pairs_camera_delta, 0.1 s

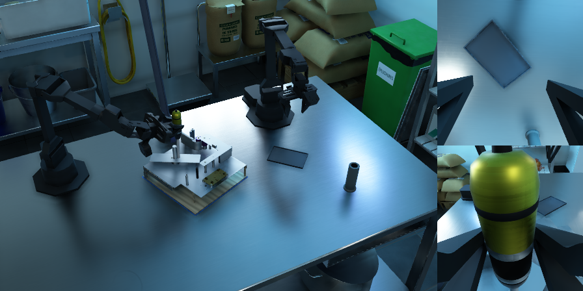R -146 -75 1805, 77 -10 63, 58 52 -63, 34. L 296 -126 1914, 2 78 63, 91 -27 32, 66. Camera 1308, -1 -78 -63

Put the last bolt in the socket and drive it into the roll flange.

R: rotation rx=+0.0 ry=+0.0 rz=-0.1 grip=-5 | L: rotation rx=+0.1 ry=+0.0 rz=+0.0
